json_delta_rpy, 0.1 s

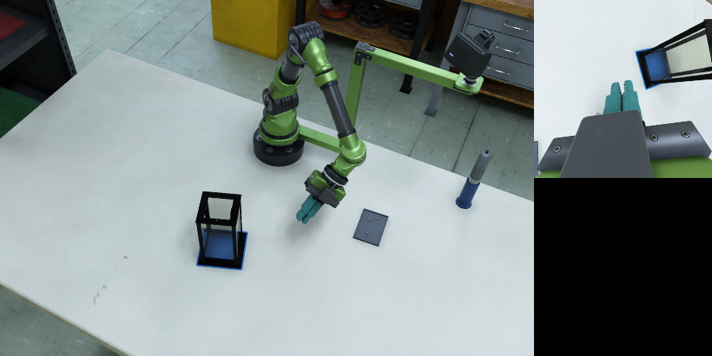R 331 234 159, 58 -32 -75, 20 -83 52, 6. Camera 1149 536 1326, -58 -29 -76, -46 89 1

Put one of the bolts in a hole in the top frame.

{"arm": {"position": {"x": 12.7, "y": -12.3, "z": 8.9}, "rotation": {"roll": 1.5, "pitch": -4.4, "yaw": -3.8}, "grip": 0.04}}
